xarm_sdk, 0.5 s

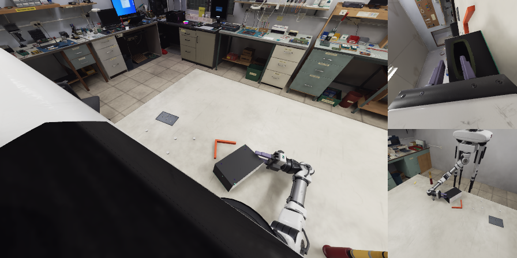R 702 -28 84, -23 97 1, -1 1 -100, 37. Base. Head 35 50. Camera 233 44 709, 53 37 -77, 57 -82 0
arm.set_servo_cartesian([702.0, -28.3, 84.4, -89.6, 0.5, 13.3])
arm.set_gripper_position(290)
base.move(0.0, 0.0, 0.0)
head.move(35.0, 49.9)

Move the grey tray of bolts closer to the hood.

arm.set_servo_cartesian([716.4, -85.7, 137.2, -89.7, 0.5, 13.3])
base.move(0.0, -0.2, 0.0)
head.move(34.9, 50.0)
